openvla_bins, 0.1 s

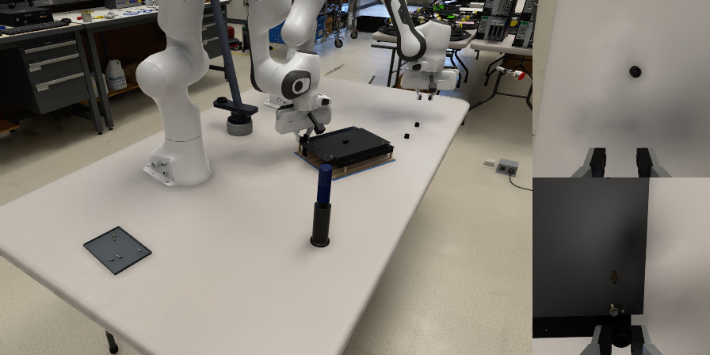R 124 -138 1306, 0 86 52, -89 24 -39, 16. L 638 -324 1540, 1 86 51, -98 -9 17, 29. Camera 1375, -1 -86 -51

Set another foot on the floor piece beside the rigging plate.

128 128 128 128 128 128 100 128 128 128 128 128 128 91
